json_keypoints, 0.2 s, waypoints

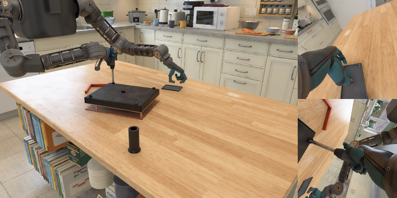R 410 195 208, 31 89 -32, -95 32 -3, 0, tips 65 96 78, 21 32 75, 5 29 62, -11 31 64. L 607 472 32, 8 -11 -99, -79 -61 0, 16, tips 17 -25 107, 18 -68 108, 7 -43 74, -10 -40 66. Base. Camera 1432 -708 521, -62 69 -38, 75 67 -1
{"right": {"points": [372.3, 87.3, 246.8, 419.3, 191.3, 208.5, 400.4, 197.7, 207.9], "thumb": [65.1, 96.4, 78.2], "index": [21.3, 32.1, 75.3], "middle": [5.4, 28.8, 62.0], "ring": [-11.1, 30.9, 64.1]}, "left": {"points": [597.1, 484.8, 151.0, 592.8, 460.8, 32.2, 621.0, 482.5, 32.1], "thumb": [17.4, -25.4, 106.5], "index": [17.6, -68.4, 107.6], "middle": [6.7, -43.5, 74.1], "ring": [-9.8, -40.0, 65.9]}, "base": [0.0, 0.0, 0.000]}

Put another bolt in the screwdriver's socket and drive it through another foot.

{"right": {"points": [372.1, 87.4, 246.1, 419.1, 191.3, 207.5, 400.2, 197.8, 206.8], "thumb": [64.7, 95.7, 80.0], "index": [21.5, 32.4, 70.2], "middle": [5.0, 32.2, 58.2], "ring": [-11.0, 33.2, 59.9]}, "left": {"points": [597.4, 484.7, 151.2, 593.2, 460.8, 32.4, 621.3, 482.4, 32.3], "thumb": [17.3, -25.2, 106.5], "index": [17.7, -68.5, 107.6], "middle": [6.6, -43.5, 74.2], "ring": [-9.9, -39.9, 65.6]}}
